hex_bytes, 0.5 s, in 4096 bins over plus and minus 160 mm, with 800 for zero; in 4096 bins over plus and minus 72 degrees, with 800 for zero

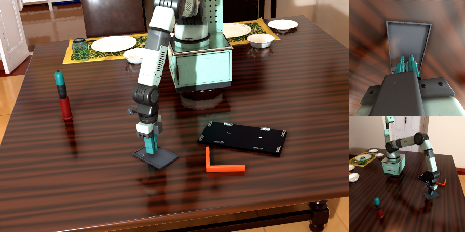R -142 919 1407, 0 100 0, -49 0 -87, 12. Camera 947, -3 49 87, 100 6 0

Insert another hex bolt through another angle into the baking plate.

7DB801883800800800DEE
